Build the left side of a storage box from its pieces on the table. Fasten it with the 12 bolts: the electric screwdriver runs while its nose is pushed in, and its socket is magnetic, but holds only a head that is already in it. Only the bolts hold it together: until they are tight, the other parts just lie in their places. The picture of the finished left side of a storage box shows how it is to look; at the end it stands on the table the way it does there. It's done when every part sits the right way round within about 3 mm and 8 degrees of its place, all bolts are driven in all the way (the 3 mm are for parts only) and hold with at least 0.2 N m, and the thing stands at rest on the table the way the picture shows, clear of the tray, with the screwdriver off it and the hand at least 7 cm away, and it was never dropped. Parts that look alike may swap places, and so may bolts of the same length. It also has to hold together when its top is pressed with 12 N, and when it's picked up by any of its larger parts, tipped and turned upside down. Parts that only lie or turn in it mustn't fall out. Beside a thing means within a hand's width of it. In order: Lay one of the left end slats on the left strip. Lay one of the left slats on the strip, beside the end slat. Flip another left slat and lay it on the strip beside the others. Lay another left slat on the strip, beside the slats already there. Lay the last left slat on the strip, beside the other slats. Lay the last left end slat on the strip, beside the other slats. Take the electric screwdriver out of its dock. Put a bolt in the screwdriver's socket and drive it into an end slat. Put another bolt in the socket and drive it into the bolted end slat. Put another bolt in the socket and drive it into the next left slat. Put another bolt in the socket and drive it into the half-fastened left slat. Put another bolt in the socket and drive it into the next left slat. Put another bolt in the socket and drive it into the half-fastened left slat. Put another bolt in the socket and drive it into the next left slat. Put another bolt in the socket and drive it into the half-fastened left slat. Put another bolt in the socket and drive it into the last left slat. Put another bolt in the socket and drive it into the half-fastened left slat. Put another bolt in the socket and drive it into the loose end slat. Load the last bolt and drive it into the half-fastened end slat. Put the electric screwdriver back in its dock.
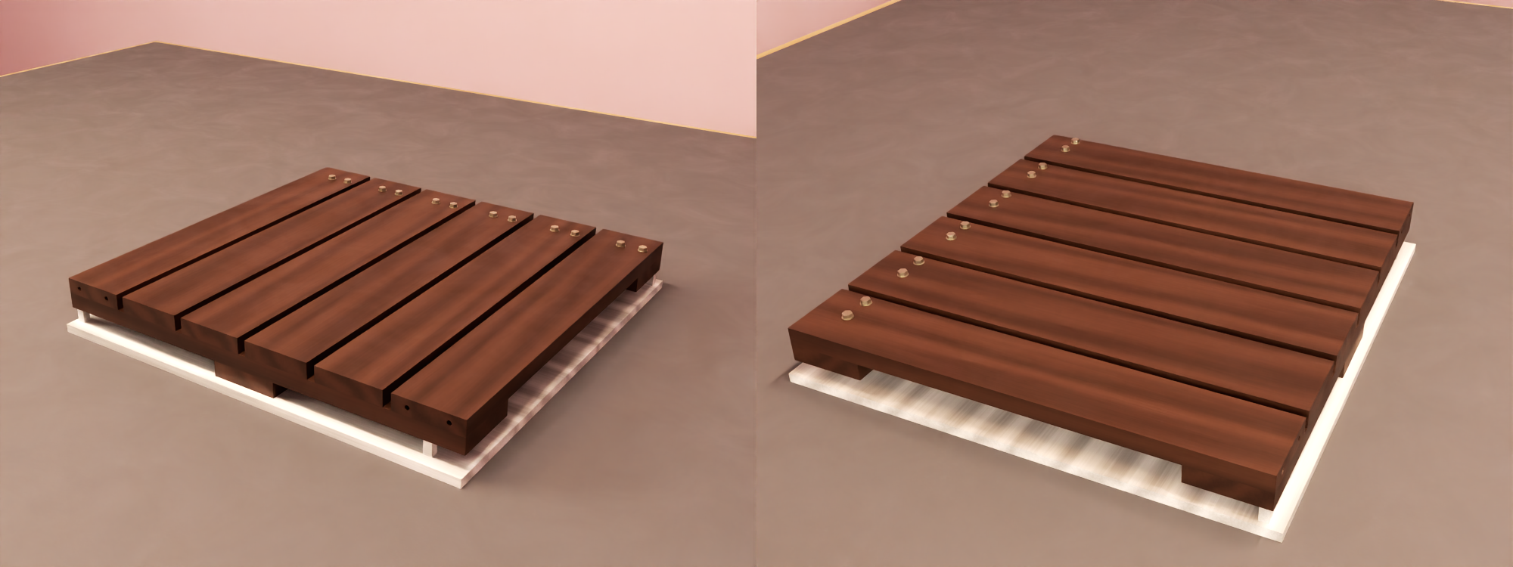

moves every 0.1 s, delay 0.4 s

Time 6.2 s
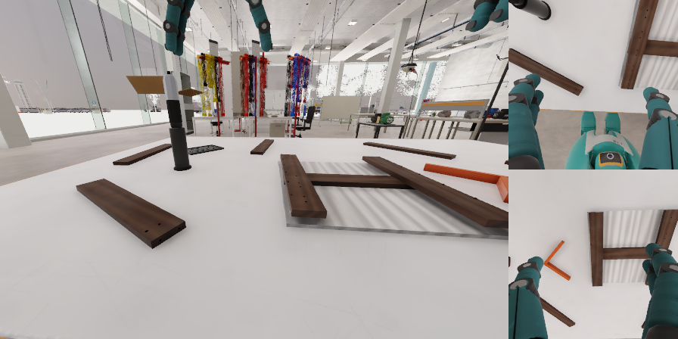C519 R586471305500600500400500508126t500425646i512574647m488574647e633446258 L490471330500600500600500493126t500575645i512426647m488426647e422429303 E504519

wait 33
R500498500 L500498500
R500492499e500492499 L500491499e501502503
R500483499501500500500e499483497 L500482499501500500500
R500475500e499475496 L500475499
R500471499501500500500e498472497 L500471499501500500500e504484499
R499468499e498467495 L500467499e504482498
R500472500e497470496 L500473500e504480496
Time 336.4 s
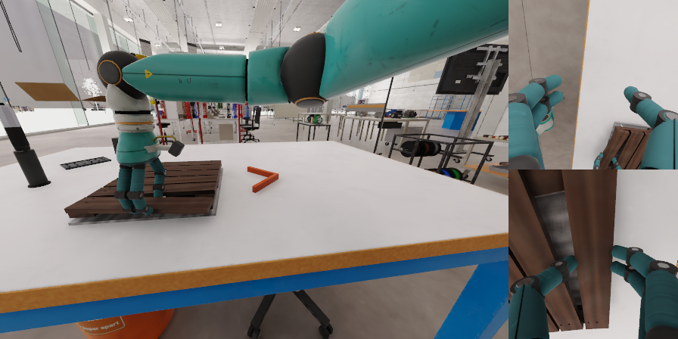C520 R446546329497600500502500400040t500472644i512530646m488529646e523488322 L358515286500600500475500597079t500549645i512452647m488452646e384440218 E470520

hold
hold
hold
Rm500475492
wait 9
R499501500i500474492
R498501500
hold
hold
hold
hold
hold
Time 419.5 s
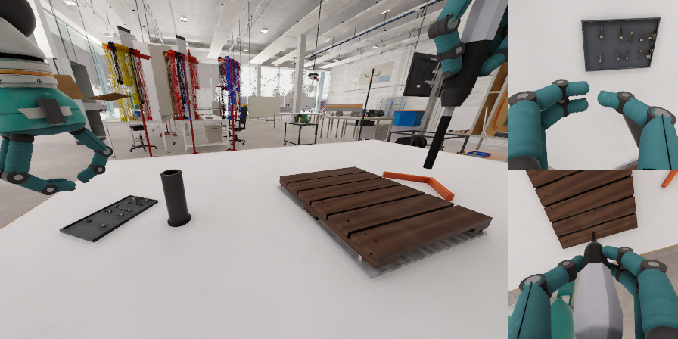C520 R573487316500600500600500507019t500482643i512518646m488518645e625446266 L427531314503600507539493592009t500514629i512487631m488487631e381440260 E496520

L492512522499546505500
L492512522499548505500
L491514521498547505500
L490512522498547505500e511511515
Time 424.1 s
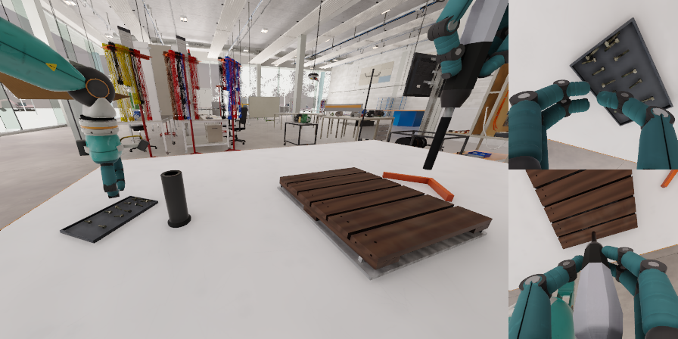C520 R573487316500600500600500507019t500482643i512518646m488518645e625446266 L416551343490599503556508417007t500513630i512488631m488489631e395458280 E496520

L499507500
L499504500
L500503499
L500503499
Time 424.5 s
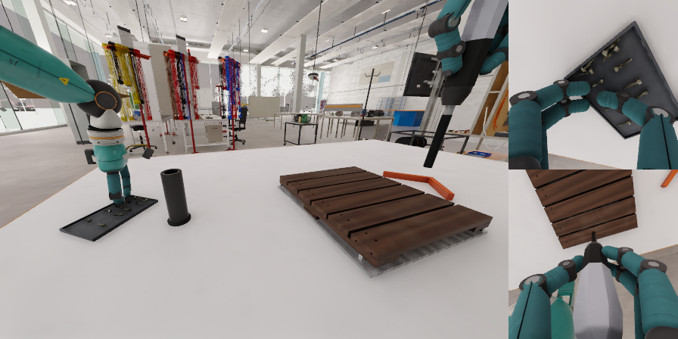C520 R573486316500600500600500507019t500482643i512518646m488518645e625446266 L417556343491600502552507415007t500513630i512488631m488489631e397462282 E496520

hold
hold
Lm500499502
Lm500498502
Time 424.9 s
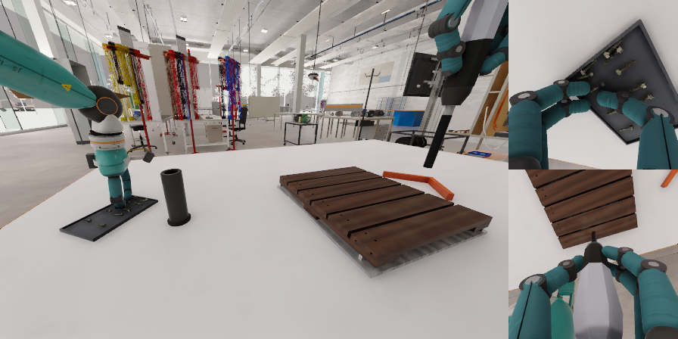C520 R573486316500600500600500507019t500482643i512518646m488518645e625446266 L417557344491600503552507415007t500513630i512488631m488489630e397463282 E496520

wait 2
Lt500498500i500502500m500499502
Lt500495500i500505500m500503501
Li500505500m500504501
Lt500496500i500505500
L500499499t500496500i500504500m500504501
L500502499t500498498i500502499m500501500
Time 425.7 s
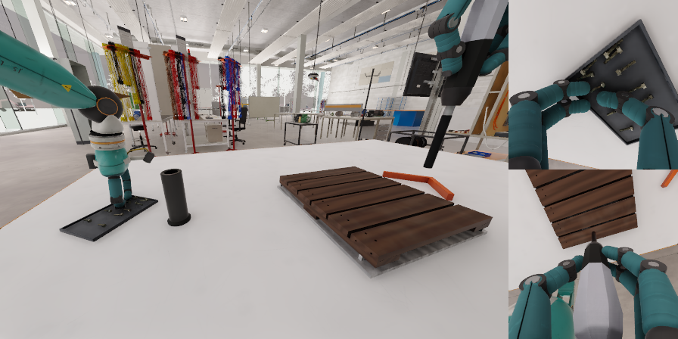C520 R573486316500600500600500507019t500482643i512518646m488518645e625446266 L417558344491600503552507415006t500512629i512489631m488490630e397463282 E496520

Lt500494496i500506497m500505498
L500501499t500490493i500509495m500508496
L500498499t500492495i500507496m500506497
L500494500t500495497i500504498m500502499
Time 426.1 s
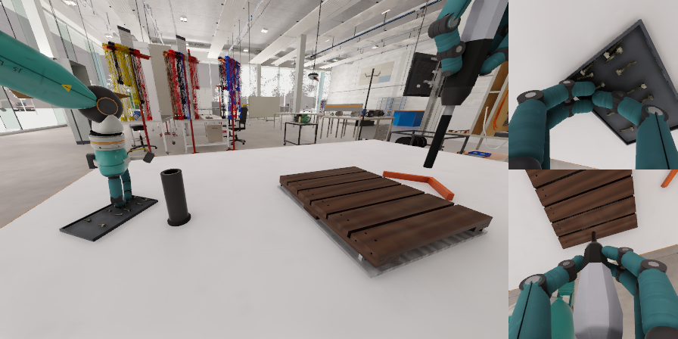C520 R573486316500600500600500507019t500482643i512518646m488518645e625446266 L417557344491600503552507415000t500507630i512494631m488494630e397463282 E496520

L500490500t500496498m500501500
L500487500
L500487500t500495497i500505498m500503499
L500490500
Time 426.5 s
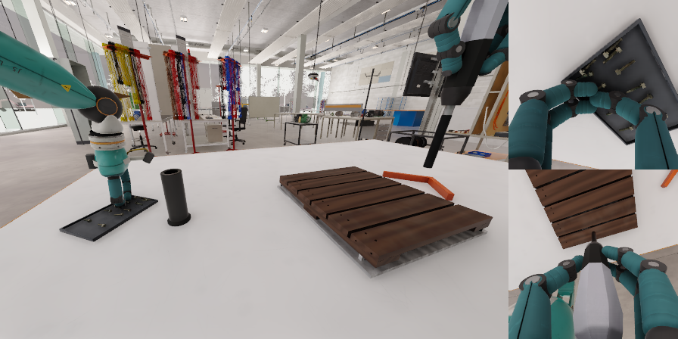C520 R573486316500600500600500507019t500482643i512518646m488518645e625446266 L417557343491600502552507415000t500504628i512496630m488498628e397463282 E496520

L500493500
L500496500
hold
hold
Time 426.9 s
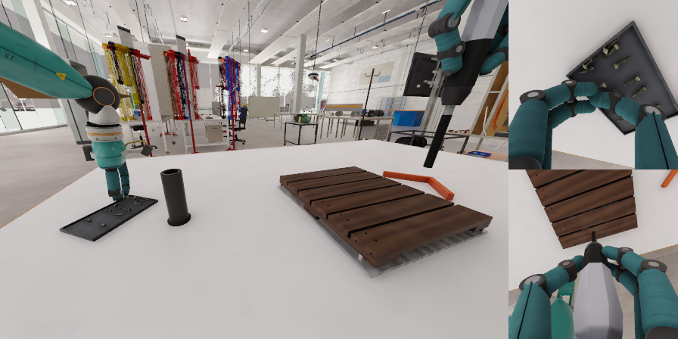C520 R573486316500600500600500507019t500482643i512518646m488518645e625446266 L417553343491600503552507415000t500504629i512496630m488497629e396460281 E496520

Lt500494496m500504498
Li500505497
hold
hold
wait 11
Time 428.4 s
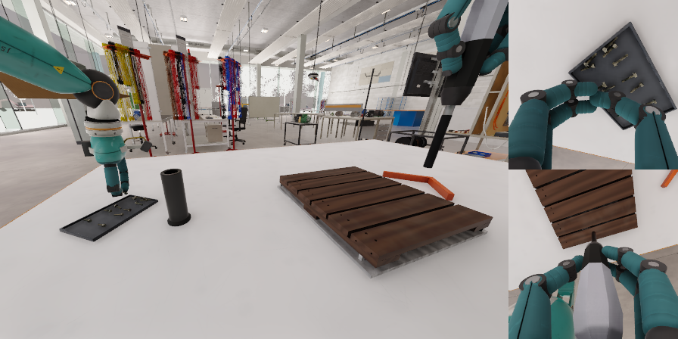C520 R573486316500600500600500507019t500482643i512518646m488518645e625446266 L417551343491600502552507415000t500504629i512496630m488497629e395459281 E496520

hold
L501499500
L503496498
L506492497
L510485494
L515478491e499483496
L519471489
L521467487
L523465486
